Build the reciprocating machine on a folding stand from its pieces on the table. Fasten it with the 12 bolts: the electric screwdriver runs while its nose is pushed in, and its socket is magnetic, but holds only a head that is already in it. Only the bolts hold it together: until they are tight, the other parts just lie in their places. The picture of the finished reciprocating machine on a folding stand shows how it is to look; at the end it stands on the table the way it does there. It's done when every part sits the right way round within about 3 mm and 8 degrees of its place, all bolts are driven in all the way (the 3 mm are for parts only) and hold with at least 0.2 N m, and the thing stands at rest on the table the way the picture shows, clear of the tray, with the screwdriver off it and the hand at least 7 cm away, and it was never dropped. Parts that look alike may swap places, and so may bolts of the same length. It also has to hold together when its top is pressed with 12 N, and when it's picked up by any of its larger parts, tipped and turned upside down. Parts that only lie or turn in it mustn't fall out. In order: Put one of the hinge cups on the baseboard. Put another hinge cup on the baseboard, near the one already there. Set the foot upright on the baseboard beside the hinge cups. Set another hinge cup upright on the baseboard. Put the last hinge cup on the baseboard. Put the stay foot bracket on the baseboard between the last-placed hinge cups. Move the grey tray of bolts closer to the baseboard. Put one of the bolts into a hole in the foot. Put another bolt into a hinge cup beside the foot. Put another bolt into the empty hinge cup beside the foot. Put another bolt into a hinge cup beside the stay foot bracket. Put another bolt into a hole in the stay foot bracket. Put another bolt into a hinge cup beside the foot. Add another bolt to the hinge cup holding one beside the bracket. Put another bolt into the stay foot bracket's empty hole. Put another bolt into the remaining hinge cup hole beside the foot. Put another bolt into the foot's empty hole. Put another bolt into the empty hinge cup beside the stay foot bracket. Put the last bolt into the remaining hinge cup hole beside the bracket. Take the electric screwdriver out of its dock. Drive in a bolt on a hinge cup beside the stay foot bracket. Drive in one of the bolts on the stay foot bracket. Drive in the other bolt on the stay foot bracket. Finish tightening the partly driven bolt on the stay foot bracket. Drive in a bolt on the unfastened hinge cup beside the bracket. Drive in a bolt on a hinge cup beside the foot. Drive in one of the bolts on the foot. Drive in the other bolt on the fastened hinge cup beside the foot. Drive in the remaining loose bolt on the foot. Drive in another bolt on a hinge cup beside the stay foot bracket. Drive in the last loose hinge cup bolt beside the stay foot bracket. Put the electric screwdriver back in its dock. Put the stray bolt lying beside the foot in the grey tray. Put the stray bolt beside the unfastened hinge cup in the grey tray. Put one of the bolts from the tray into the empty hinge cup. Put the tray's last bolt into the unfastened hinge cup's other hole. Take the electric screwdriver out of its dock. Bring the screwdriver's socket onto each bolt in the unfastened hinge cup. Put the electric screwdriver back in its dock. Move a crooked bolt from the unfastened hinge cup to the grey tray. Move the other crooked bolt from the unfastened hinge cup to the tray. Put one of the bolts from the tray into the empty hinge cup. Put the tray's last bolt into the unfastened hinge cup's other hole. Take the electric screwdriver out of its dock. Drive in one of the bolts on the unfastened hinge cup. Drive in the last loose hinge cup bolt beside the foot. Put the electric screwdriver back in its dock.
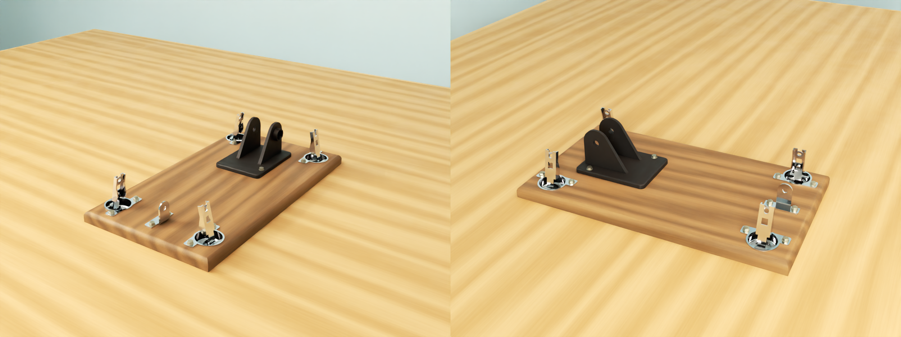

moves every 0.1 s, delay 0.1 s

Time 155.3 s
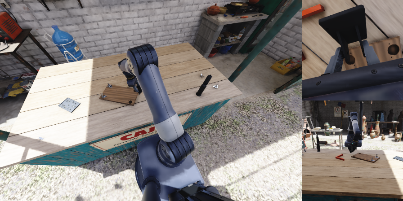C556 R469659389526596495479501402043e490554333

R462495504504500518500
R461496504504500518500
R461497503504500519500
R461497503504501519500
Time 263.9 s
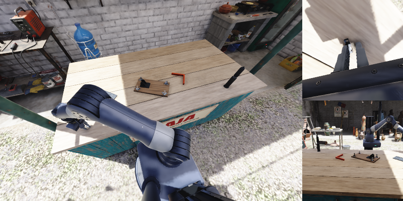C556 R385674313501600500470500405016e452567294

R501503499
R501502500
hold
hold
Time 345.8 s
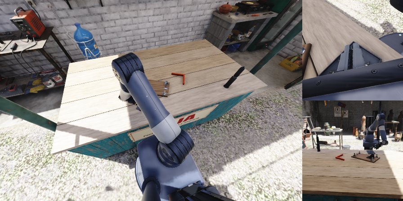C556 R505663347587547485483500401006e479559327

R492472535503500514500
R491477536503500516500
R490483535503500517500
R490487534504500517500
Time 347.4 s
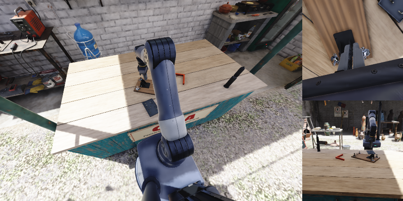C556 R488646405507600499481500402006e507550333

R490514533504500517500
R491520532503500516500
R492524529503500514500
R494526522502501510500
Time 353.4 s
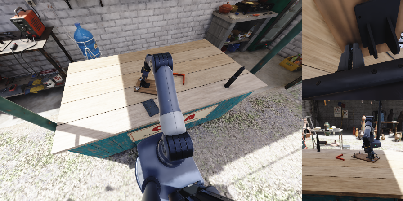C555 R483670425472596506479500402005e513573349

hold
R500501499
R500501499
R500501500
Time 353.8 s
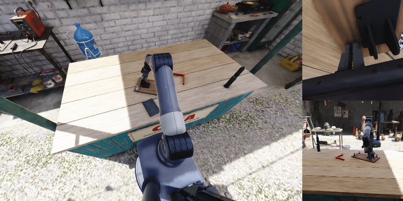C556 R482671428472596506479500402005e512574352

R501501500
R501501499
R500501499
R500501499
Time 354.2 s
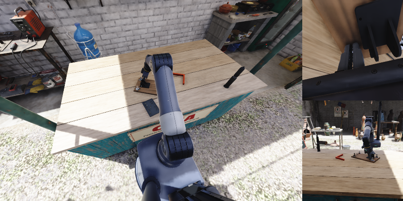C555 R484672425472596506479500402005e513573350

R500501499
R500502499
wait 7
R500502500
R499502500
hold
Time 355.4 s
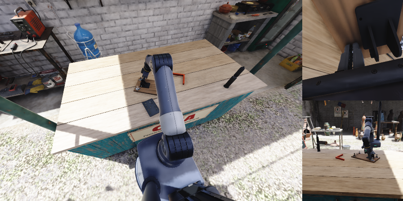C556 R482672428472596506480500402005e512574353

R499502499
R499502498
hold
R500502498
hold
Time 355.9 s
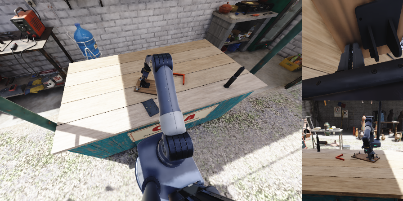C556 R482672428472596506479500402005e511574352

R501502499
hold
R501502500
R500502500
R500502500500500500500
hold
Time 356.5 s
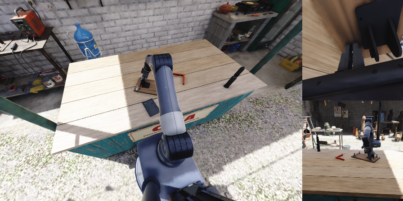C556 R482672428472596506480500402005e512575353

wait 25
R500502499501500500515
R500502499501500500508
R500501499500500500500
hold
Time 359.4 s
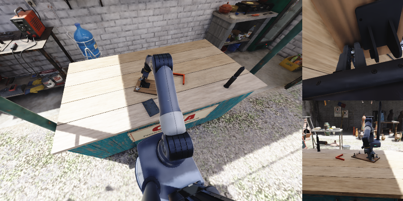C556 R482673428472596506480500402015e512574353

hold
hold
R500497499
R501494499
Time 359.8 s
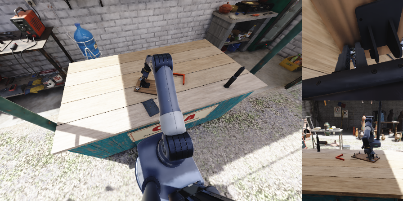C556 R482673428472596506480500402013e512574352

R501491499
R501490500
R500488500
R500483498
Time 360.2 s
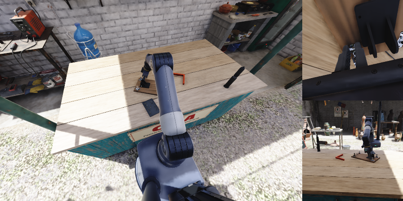C556 R482670428472596506480500402013e512573352

R500477496
R501471491500499498500
R502467483500498496500
R502468477501496492500
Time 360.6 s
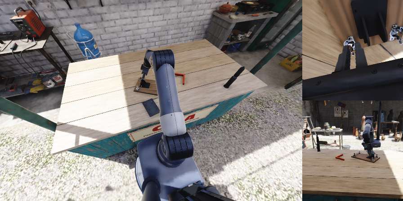C555 R484660424473596506480500402013e514566346

R503473472502495487523
R503480471502494484500
R503486472502494483500
R503491474502493483500
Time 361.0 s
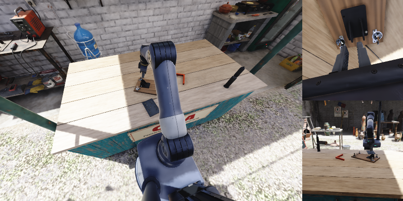C556 R483649415489599507488506401026e509554338

R502492474502493483500
R503494475502494484500
R503496475502494484500
R503498476502493484500
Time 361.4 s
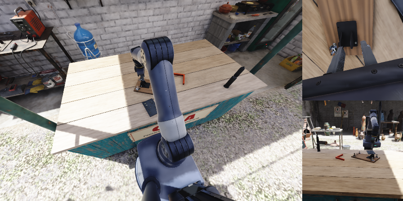C556 R484645404513599510499511401036e504547329

R503498477502493483500
R503499476502494483500
R503500477502494484500
R504502477502494484500
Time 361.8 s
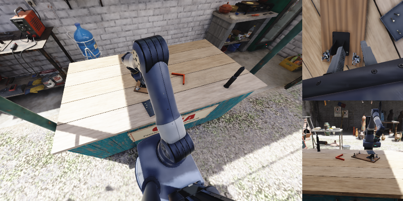C556 R485645394536592516512512401036e498544323

R504503477502494484500
R504504477502493484500
R504506477502493484500
R503508477502494484500
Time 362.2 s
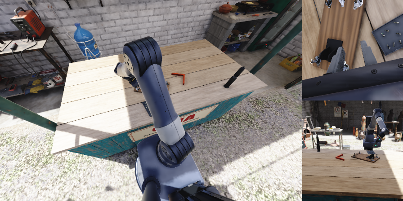C556 R486646384555580523525511404036e492544319

R504509476502494483500
R505510477503494484500
R505513477503494484500
R506518477502494485500
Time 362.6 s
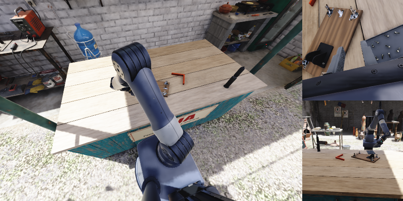C556 R488650374571563532536507407036e484548317

R507522479501495487500
R508524484501496490500
R507524489501498494500
R506520494
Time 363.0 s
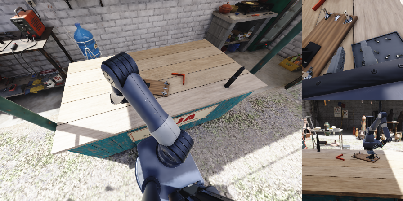C556 R490660366579547540544501410036e473556318

R505516497
R503509499
hold
R501500500
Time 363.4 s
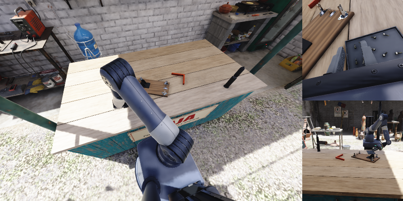C556 R492667364580545540545500411036e470562320

hold
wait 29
R503501501500499500477
R508504503
R511506504
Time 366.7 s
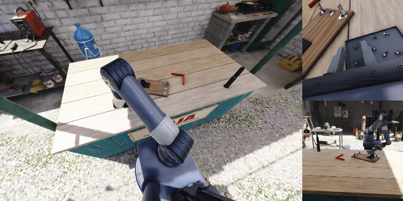C556 R492667365580545540545500411035e470562320

R511508503500499500500
R509508502
R507507502500499500500
R505506502
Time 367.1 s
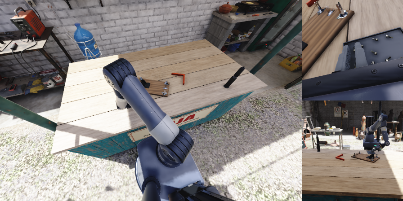C556 R496670366579545541546500411013e470564323

R503506501
R502505501
R502504500
R502503500
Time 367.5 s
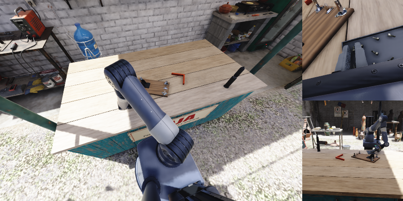C556 R498673367579545542547500412013e470566325

R501502500
hold
R501501499
R501501499500500501487
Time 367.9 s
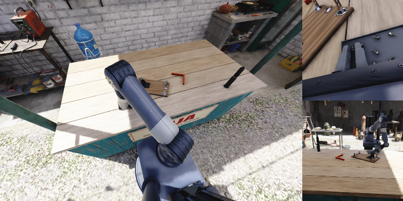C556 R498674367579545542547500412013e470567326

hold
hold
hold
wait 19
R500497500
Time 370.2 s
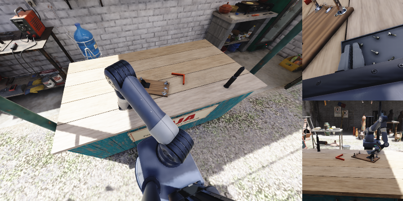C556 R498674367579545542547501412005e470567325

R500491502
R498484505500501502500
R495481509500503505500
R492482512500506510500
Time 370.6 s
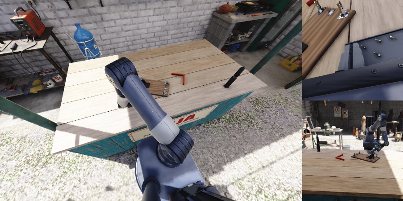C556 R497669368578547541546501411005e472563324

R492485513500508513500
R492488514501509515500
R493491513501509516500
R493493512500509516500
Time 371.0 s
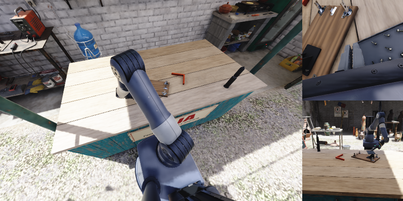C556 R493664374572562532533510406005e479555323

R493493511500509516500
R493494511501509516500
R494495511501509516500
R494495512500510516500
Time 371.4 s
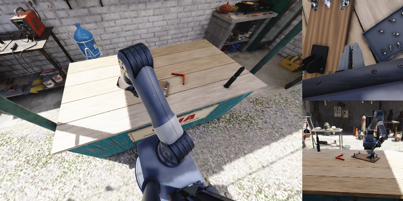C556 R490661379559578523517517403005e487550323

R494496511500509516500
R494497511501509516500
R494497511501509516500
R494497511500509516500
